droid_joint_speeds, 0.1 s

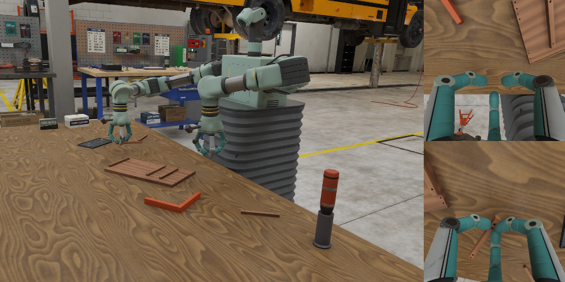R joints 69 38 -71 85 -142 110 -70, 563 -236 45, 4 6 -100, -20 -98 -6, 6, tips 0 -15 132, 6 6 131, -6 6 130. L joints 107 53 -116 120 -108 89 -20, 404 254 114, -8 -4 -100, 53 -85 -1, 28, tips 0 22 133, 19 -11 133, -19 -11 132. Torso joints 303. Base. Camera 1083 1269 502, -54 -80 -27, -84 55 4

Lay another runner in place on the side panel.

[-0.59, 0.39, 0.85, 0.86, 0.55, -0.70, -0.40, 1.00, 0.000, 0.000, 0.000, 0.000, 0.000, 0.000, 0.000, 0.000, 0.000, -0.48, -0.08, 0.53, -0.53, 1.08, -0.29, -0.14, 0.81, 0.000, 0.000, 0.000, 0.000, 0.000, 0.000, 0.000, 0.000, 0.000, -0.014, 0.000, 0.000, 0.00]
